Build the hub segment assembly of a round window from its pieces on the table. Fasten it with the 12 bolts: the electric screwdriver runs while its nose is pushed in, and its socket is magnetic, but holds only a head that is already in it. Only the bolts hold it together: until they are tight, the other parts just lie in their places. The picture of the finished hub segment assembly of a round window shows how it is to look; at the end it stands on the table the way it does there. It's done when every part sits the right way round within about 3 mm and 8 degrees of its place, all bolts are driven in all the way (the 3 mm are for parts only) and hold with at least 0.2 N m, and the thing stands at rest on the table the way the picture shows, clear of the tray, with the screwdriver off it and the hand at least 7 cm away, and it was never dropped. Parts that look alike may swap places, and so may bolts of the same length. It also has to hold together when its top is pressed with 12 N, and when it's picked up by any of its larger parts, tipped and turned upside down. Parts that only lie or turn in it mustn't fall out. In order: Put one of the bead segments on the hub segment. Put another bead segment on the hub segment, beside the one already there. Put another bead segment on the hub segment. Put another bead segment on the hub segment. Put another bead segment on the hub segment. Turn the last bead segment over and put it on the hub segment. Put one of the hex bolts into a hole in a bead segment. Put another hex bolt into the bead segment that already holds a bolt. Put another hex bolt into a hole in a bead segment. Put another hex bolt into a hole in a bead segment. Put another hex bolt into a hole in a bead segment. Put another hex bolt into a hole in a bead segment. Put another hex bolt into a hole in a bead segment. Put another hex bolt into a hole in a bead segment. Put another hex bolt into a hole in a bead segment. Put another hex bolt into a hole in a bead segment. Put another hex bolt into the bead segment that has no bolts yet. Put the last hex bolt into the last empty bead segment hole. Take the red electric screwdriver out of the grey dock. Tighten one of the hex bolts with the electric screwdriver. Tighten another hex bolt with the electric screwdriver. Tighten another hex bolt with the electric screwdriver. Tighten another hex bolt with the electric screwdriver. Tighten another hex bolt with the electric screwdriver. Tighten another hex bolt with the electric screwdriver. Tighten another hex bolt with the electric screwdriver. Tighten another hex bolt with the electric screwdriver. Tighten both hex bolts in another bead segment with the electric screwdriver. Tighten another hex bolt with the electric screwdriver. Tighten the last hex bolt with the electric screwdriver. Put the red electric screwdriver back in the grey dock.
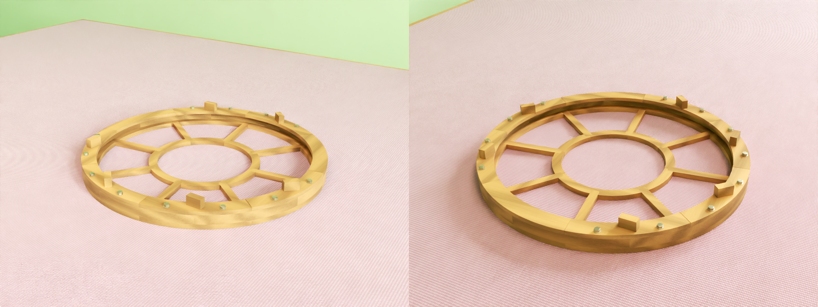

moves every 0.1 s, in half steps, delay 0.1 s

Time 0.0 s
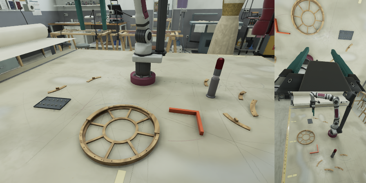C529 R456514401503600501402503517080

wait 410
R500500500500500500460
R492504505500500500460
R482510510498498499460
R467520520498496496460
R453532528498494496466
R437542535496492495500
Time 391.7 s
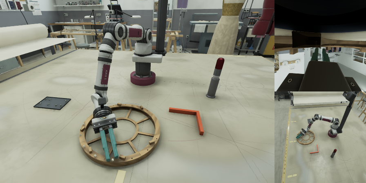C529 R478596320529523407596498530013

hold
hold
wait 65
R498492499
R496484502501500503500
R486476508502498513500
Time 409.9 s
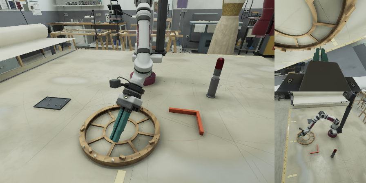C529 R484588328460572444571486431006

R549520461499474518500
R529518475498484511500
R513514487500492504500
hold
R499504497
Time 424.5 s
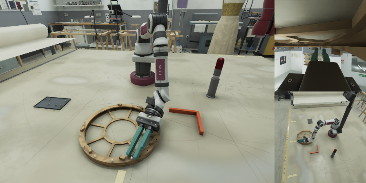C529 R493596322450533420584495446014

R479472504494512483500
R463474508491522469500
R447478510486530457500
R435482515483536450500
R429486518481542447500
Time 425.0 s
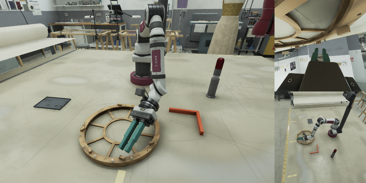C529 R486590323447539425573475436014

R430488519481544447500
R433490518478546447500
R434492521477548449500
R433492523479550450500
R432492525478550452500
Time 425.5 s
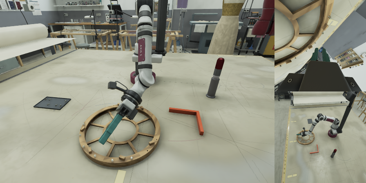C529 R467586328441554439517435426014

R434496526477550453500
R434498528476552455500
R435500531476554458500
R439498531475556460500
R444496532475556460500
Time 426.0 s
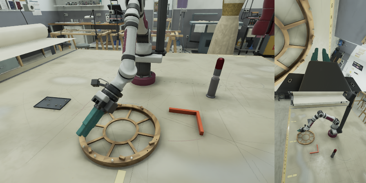C529 R452585334441565452463426444014

R444496532474556461500
R441498532475558464500
R441498537476560467500
R443500541476560467500
R445500542476560467500
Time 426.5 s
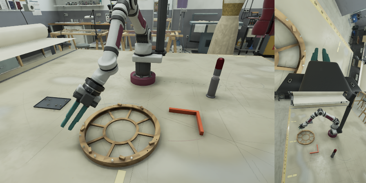C529 R437583341444575465422438491014

R446500540475562469500
R444500539475562471500
R446502540477564472500
R448502544478564475500
R452502546478564475500
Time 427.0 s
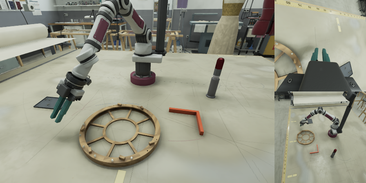C529 R422583352450583477419465548014

R455504548477566477500
R455506548478566478500
R455506548480568479500
R455502548481568482500
R457500549481568482500
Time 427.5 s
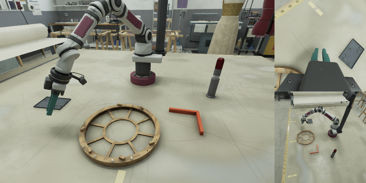C529 R408584365458590488463496593014

R458502547481568484500
R461506546483568485500
R462510545483570485500
R462510547485570486500
R463506550487570487500
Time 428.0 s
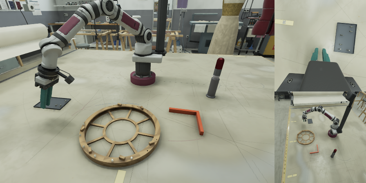C529 R398585377466594495517511598014

R465508554487570487500
R467508555487570490500
R467510555489572491500
R469510552492572490500
R471512553492572490500
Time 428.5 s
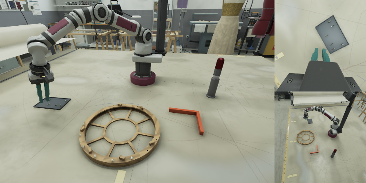C529 R388587393477597503577517561014

R473514554493572491500
R472514555495570492500
R473512556497568493500
R477510549496560495500
R484512539498548496500
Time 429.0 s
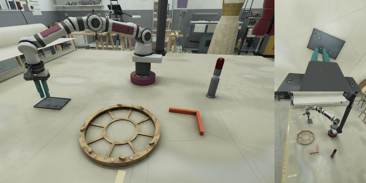C529 R383590406487599508599512509014

R487512525499530497500
R494510515501516498500
R497506505
hold
hold
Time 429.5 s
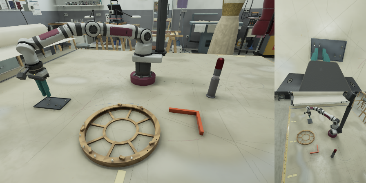C529 R380593412492599510598509483014

hold
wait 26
R499502502
R499508502
R499516502
R498522503
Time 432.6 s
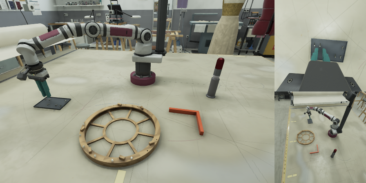C529 R380594412492599510598510483014

R498526503
R498526503500502500500
R500522504
R501518503
R500510500
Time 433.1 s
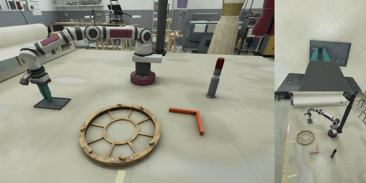C529 R380600413492599510598509483014

hold
hold
R500500500500500500486
hold
hold
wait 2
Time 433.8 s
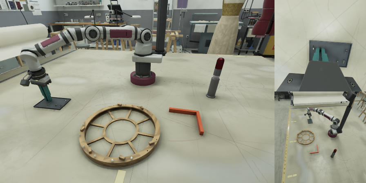C529 R380601413492599510598510483006

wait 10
R500494500
R500484500
R501470498
R506458494497498501500
R522454483495494501500
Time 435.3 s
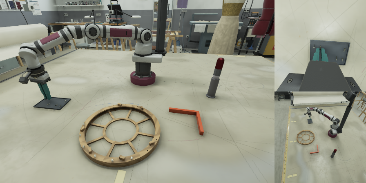C529 R380597413492599510598510483006

R539454470493492500500
R561464457488488500500
R578474447484482500500
R590482439482478499500
R594486437480478498500
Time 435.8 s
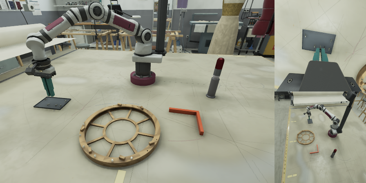C529 R393588403489599499599511493006

R595488435479478497500
R595488435480476495500
R597486432480474495500
R596486429480474495500
R598488430478474494500
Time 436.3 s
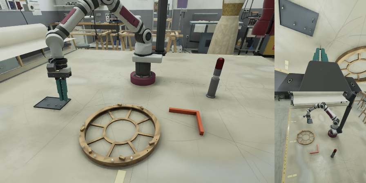C529 R417584386493598480599510512006

R601490432479474492500
R600492434480472490500
R597494435480472490500
R596494434480472490500
R598496433480472490500
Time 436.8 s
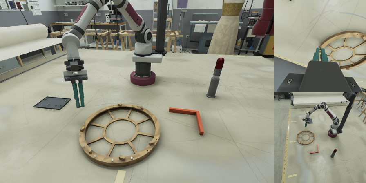C529 R442583369504593464594508533006

R598502433481472489500
R597506432481474489500
R599508431480474486500
R603510433480474486500
R601510437482474487500
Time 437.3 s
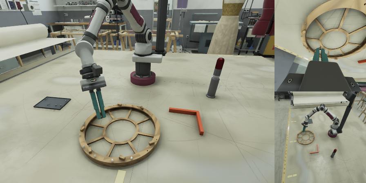C529 R469584351524585452584507554006

R598510437483474485500
R600510438484476484500
R601512439484476484500
R599514440483478485500
R589516444485482486500
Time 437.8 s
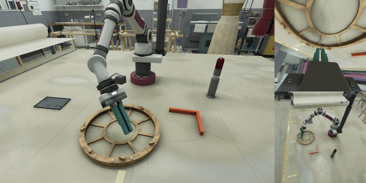C529 R491587337542576450573505569006

R572518454488486488500
R551518465492490490500
R528516480494494494500
R513514489
R503510495
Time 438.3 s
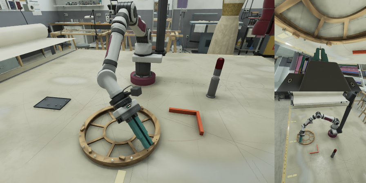C529 R505592328552568449566505575006

hold
R500500500
hold
hold
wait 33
R499504502503502495500
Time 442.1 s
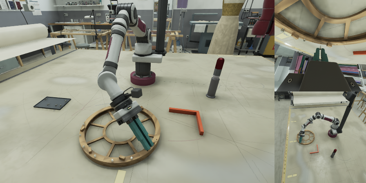C529 R505592327552568449566505575006

R497510501508506491500
R497512501508506491500
R499510502
R502508501
R502506501
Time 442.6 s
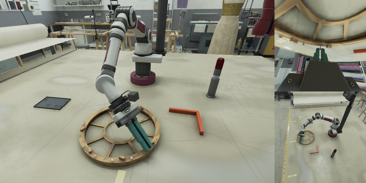C529 R505595328554568450569498573006

R503506499498500499500
R501506498498500496500
R500506500490500489500
R502502501483500481500
R501502503479500476500
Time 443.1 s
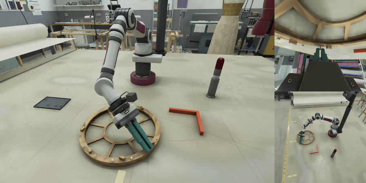C529 R505595327558561446569499573006

R500502504478498475500
R498502503478500475500
R496502502481500477500
R496502502487500483500
R497500501490500489500
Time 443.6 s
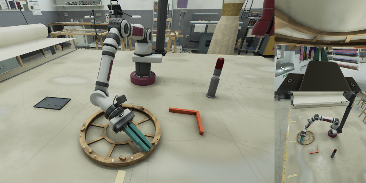C529 R505596328569538438568497573006

R499500502494500494500
hold
hold
hold
hold
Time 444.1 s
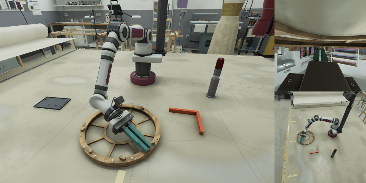C529 R505596328570533436568498573006

hold
hold
hold
hold
hold
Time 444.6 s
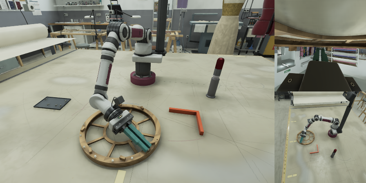C529 R505596328570533436568498573006

hold
hold
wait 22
R500500500500500500514
R500500500500500500508
hold
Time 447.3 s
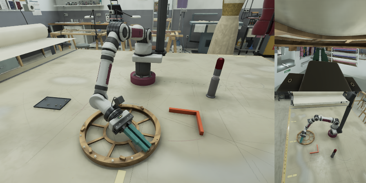C529 R505596328570533436568498573006

hold
hold
hold
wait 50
R500496500
R499488502
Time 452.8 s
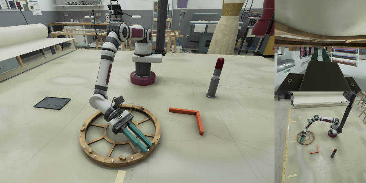C529 R505596328570533436568498573014

R490478506503502502500
R478470513506506506500
R456470523508510510500
R436472534512514514500
R416478543518518517500
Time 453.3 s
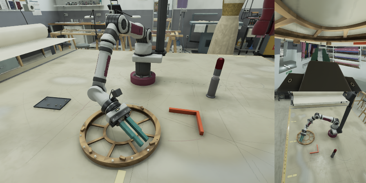C529 R500590331566537435571498570014

R406482549519520518500
R399488552522522518500
R397492552524524519500
R394498556525524520500
R391498558526526518500
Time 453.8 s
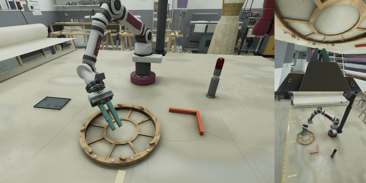C529 R476586344546557432583499556014

R390498560527526516500
R390498563527526516500
R393500562527528516500
R394502560529528515500
R395504559530528513500
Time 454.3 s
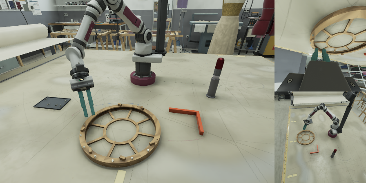C529 R449584360522576439594501535014

R395506559530528513500
R394508560528528512500
R393510562529528510500
R395510563530528509500
R398512562531526507500
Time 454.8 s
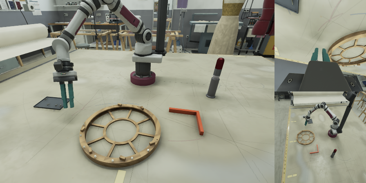C529 R423585375502590457599503512014

R398514562531526507500
R398516565531526507500
R399518563531526507500
R400522562530524504500
R414522554526520504500
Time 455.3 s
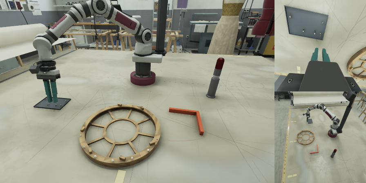C529 R399588391492598482599506491014

R433522546521516503500
R455518532515512502500
R475514518511508502500
R489508507
hold
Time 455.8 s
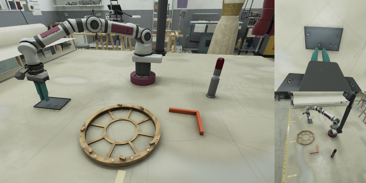C529 R384593401491600499598509480014

hold
hold
hold
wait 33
R500504500
R500510500
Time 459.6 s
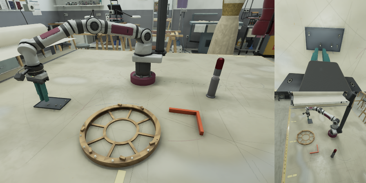C529 R384593401490599500597510480014

R499518502
R501524503
R501528503
R500528500
R500522500
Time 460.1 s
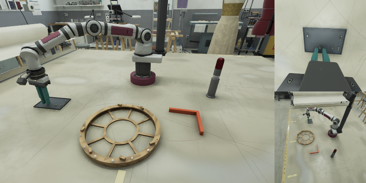C529 R384599402490600500597510480014

R500514500
R499508502
hold
hold
R499504502500500500486
hold
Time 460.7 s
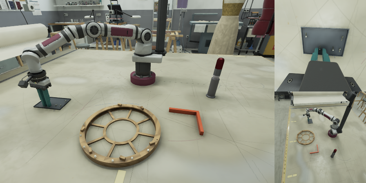C529 R384601402490600500597510480014

hold
hold
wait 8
R499502502
R500494500
R501484498
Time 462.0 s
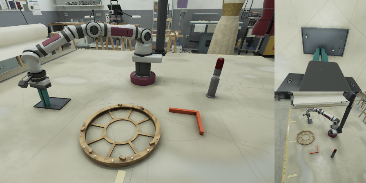C529 R384601402490600500597510480006

R504468498
R511456497499498502500
R526452488495496501500
R546456478492494502500
R566466467487490502500
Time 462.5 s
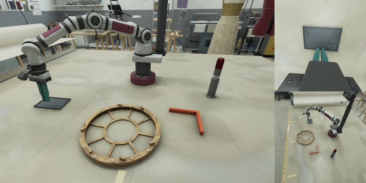C529 R387592400488599497598511481006

R583476459485486502500
R593484458483484501500
R597486458481482500500
R593486458479480499500
R592484455480480498500
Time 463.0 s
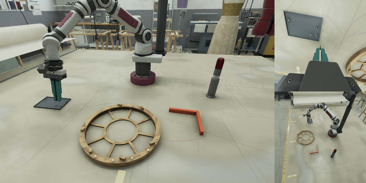C529 R411586389487597479599513494006

R594486451480480498500
R598486449480478498500
R603488448479476497500
R607490445478476494500
R607492445478476494500
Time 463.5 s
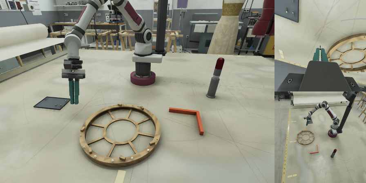C529 R433584377492592462599512509006

R607494445478476494500
R608496448479474492500
R605496449480474490500
R606498447480474490500
R607504445480474490500
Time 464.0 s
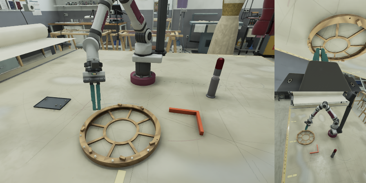C529 R460583364506585447596510527006

R606508447480474490500
R605510449479476488500
R607510450480476486500
R607510450480476486500
R607510450483476485500
